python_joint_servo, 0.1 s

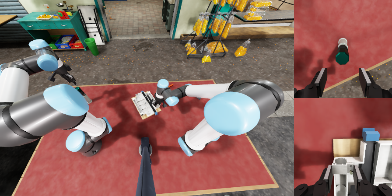R joints 23 4 134 138 88 -2, 367 -135 58, -2 4 -100, -42 91 5, 35. L joints -34 -10 107 96 91 -64, 478 547 294, -1 1 -100, 49 87 0, 55. Camera -89 -5 852, 56 -4 -83, -6 -100 0
right.servo_j([0.397, 0.067, 2.334, 2.402, 1.531, -0.035])
right.gripper.move(0.035)
left.servo_j([-0.591, -0.169, 1.859, 1.676, 1.595, -1.109])
left.gripper.move(0.055)

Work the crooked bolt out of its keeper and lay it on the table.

right.servo_j([0.420, 0.074, 2.324, 2.398, 1.564, -0.013])
right.gripper.move(0.027)
